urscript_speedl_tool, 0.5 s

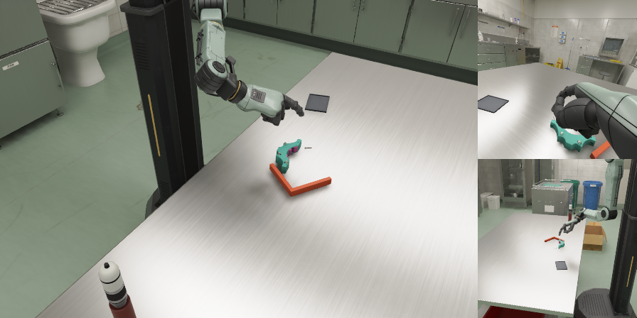R 104 669 1035, 29 87 40, 92 -15 -35, 0, tips 42 93 113, 37 131 145, 7 48 78, -13 45 71. Base. Camera 1542, -1 63 78, 100 1 0

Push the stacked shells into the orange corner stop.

speedl(in_tool([-0.046, -0.020, 0.003, 0.06, -0.44, -0.54]), a=5)
rq_move(255)
set_thumb([0.000, 0.000, 0.000])
set_index([0.000, 0.000, 0.000])
set_middle([0.000, 0.000, 0.000])
set_ring([0.000, 0.000, 0.000])
set_base([0.000, 0.000, 0.000])
